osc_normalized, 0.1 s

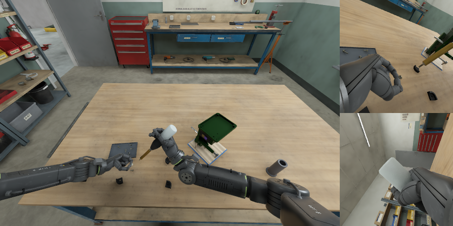R 440 59 281, -4 74 67, 100 9 -4, 0, tips 15 44 98, 17 47 104, 4 37 100, -10 42 103, -24 61 92. L 407 176 79, -20 -86 -47, -96 8 27, 0, tips 15 -34 90, 16 -45 91, 5 -37 54, -8 -36 48, -18 -35 44. Base. Camera 136 1 677, 72 0 -69, 0 -100 0

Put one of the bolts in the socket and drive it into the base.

[-0.022, 0.033, -0.035, 0.020, -0.038, 0.043, 1.00, 0.000, 0.000, 0.000, 0.000, 0.000, 0.000, 0.000, 0.000, 0.000, 0.000, 0.000, 0.000, 0.000, 0.000, 0.000, 0.000, -0.004, 0.001, 0.000, 0.000, 0.000, 1.00, 0.000, 0.000, 0.000, 0.000, 0.000, 0.000, 0.000, 0.000, 0.000, 0.000, 0.000, 0.000, 0.000, 0.000, 0.000, 0.000, 0.000, 0.000]
